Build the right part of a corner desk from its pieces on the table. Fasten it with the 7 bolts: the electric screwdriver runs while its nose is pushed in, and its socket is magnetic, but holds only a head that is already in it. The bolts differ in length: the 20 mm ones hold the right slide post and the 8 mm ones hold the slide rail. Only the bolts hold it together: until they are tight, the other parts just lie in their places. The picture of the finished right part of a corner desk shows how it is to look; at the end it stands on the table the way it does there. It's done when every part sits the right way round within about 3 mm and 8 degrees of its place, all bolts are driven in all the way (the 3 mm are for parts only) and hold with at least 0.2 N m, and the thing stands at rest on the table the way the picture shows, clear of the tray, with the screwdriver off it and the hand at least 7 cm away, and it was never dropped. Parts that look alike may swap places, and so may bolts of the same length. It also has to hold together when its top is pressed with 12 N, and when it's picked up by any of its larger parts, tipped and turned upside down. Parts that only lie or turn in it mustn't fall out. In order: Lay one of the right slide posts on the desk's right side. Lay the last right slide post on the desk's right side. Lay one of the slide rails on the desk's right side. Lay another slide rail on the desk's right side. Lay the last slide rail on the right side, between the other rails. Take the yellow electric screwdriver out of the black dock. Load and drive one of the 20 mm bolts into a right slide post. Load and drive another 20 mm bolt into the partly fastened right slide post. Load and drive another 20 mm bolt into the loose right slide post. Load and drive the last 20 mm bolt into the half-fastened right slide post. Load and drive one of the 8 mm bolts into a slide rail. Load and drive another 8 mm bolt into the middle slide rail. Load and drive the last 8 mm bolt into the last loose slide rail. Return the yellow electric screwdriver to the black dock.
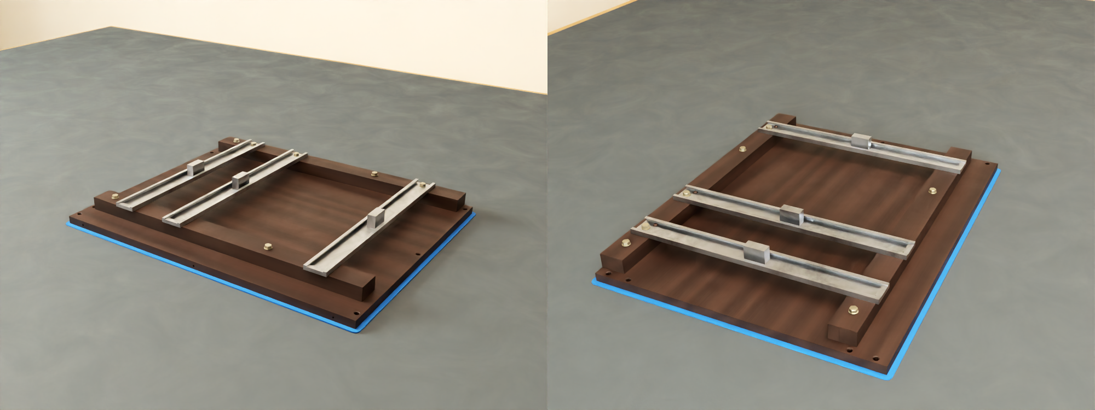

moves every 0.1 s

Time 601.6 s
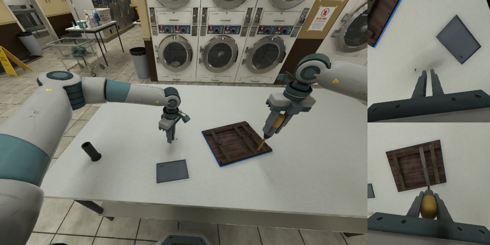C544 R589604346500600500600500495035e649543286 L480641364494600498449495414014e406550338

L516501537501528494500
L512506529501522495500
L507510521501516496500
L504511512
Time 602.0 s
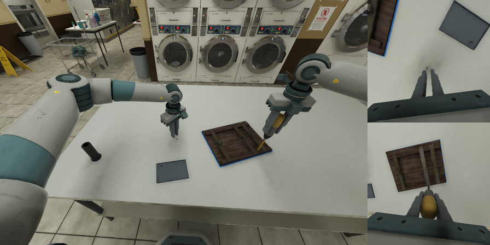C544 R589604346500600500600500495035e649543286 L484643373499600499430498429014e410553339

L502509505
L500506501501502499500
hold
hold
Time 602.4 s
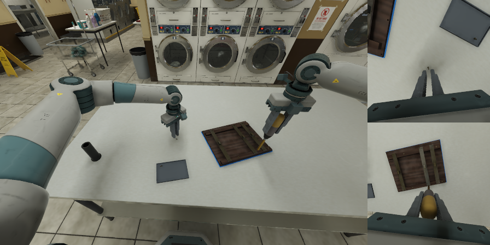C544 R589604346500600500600500495035e649543286 L485645375500600499428499431014e411555339

hold
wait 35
L499500499500500500503
L499503499
L499506500500500500494
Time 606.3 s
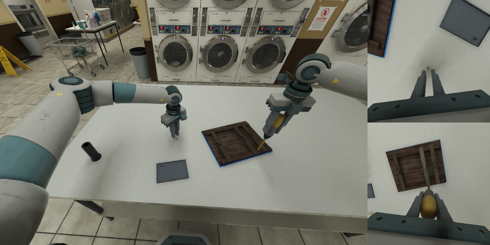C544 R589604346500600500600500495035e649543286 L485646374500600499428499431017e411555339

L498510500
L498512500
L499511500
L499509499
